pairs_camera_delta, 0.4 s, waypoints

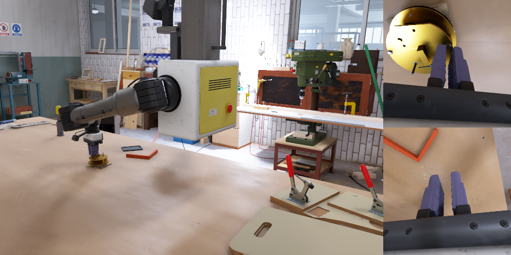R -173 -117 1856, 3 99 15, 83 -11 55, 14. L -489 123 1668, -1 98 22, -70 -17 69, 8. Base. Camera 557, 1 -98 -22

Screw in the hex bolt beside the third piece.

R: position x=-1 y=+0 z=+0 | L: position x=-10 y=-1 z=+4 rotation rx=+0.5 ry=-41.9 rz=-9.7 grip=+1 | base forward=+0 left=+0 turn_left=+0.0
